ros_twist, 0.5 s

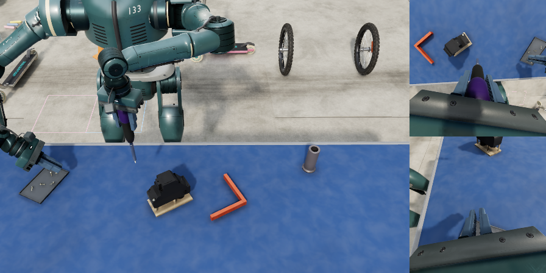R 439 -220 67, 7 74 -67, 99 5 15, 9. L 475 60 304, 1 0 -100, -30 -95 0, 35. Base. Camera 1233 290 1035, -69 -1 -72, 0 100 -1

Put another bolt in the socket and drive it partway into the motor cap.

right_twist: {linear: {x: 0.027, y: -0.042, z: -0.015}, angular: {x: -0.61, y: -0.08, z: 0.28}}
right_gripper: {position: 0.010}
left_twist: {linear: {x: 0.040, y: 0.193, z: 0.021}, angular: {x: 0.01, y: 0.00, z: -0.41}}
left_gripper: {position: 0.000}
cmd_vel: {linear: {x: 0.000, y: 0.000}, angular: {z: 0.000}}
